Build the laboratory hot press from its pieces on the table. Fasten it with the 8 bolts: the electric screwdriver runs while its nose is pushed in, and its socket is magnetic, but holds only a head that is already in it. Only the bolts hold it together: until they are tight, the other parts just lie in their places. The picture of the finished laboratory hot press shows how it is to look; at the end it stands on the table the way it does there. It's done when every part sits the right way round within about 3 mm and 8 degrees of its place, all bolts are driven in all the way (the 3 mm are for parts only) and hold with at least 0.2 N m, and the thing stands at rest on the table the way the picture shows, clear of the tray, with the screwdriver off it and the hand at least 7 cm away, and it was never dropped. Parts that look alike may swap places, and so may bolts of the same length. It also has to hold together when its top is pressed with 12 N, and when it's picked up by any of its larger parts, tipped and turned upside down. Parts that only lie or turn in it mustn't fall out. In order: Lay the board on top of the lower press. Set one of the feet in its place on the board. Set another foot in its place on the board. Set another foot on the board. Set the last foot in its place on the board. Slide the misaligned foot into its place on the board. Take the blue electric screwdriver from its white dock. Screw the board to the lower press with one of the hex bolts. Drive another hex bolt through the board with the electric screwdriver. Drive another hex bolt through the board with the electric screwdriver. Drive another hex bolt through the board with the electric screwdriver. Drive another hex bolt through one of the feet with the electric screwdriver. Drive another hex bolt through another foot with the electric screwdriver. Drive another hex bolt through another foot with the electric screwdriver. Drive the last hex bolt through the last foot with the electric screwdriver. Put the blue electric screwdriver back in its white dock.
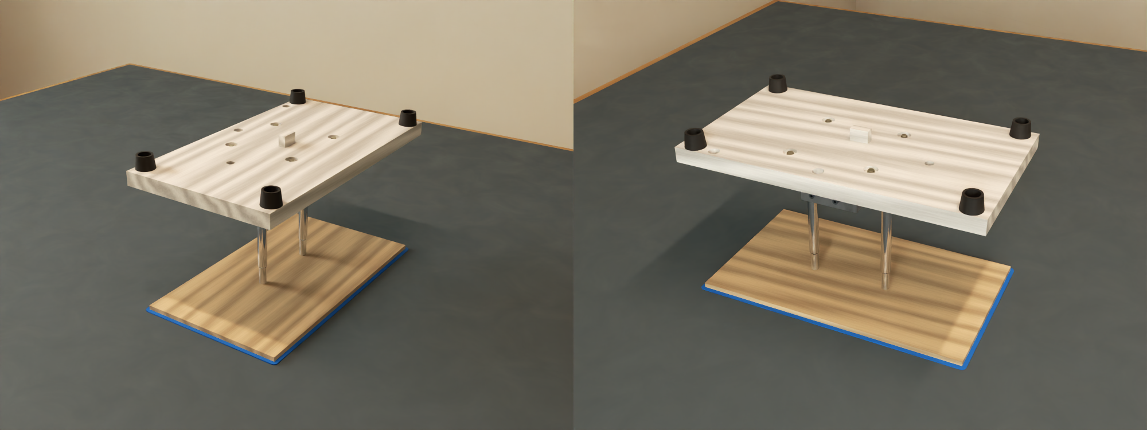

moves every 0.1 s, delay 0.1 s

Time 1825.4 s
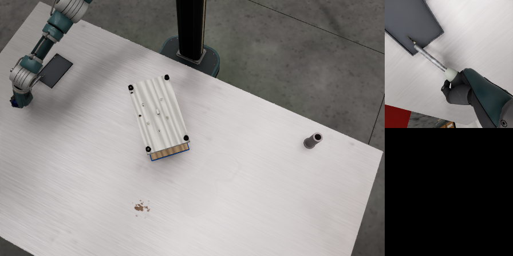C572 R312812387410542514534586463000t535564602i520538567m506537567r491533561l478532559e389753454

R524481497495502504500
R529476499492505506500
R533473505487509509500l501508490
R533472515482514511500
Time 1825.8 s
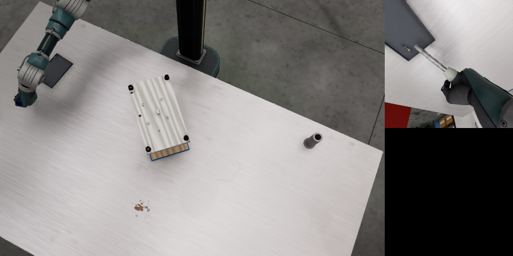C572 R322804386408536514526585454000t535564602i521538567m506537567r491533561l478532559e386762466

R525473529479518513500i500506490e490519541
R516475540478520514500m499508494
R508479547479520513500
R504482549481520513500
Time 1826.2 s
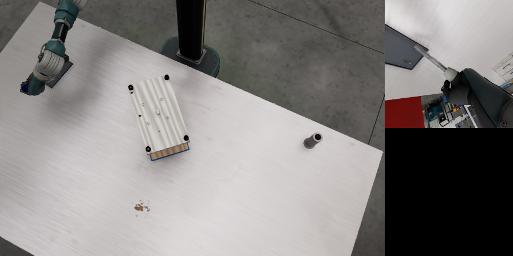C572 R331793399407525528497569428000t535564602i520539567m505537567r491533561l478532559e382769484

R501485552483519513500m500508494
R501488553484518513500
R500489555485517513500l500508490
R500491554486516513500
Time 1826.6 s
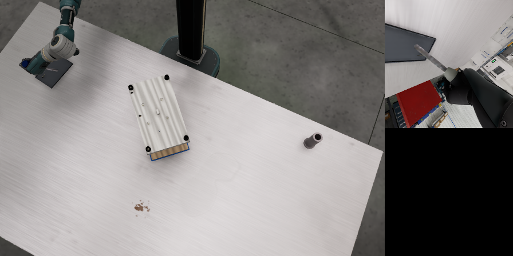C572 R332787421413518545467546418000t535564602i520539567m505537567r491533561l478532559e380772501

R501495552487515513500i500505490
R503500547489514512500
R503506541491512510500l500508489
R502508533493510508500
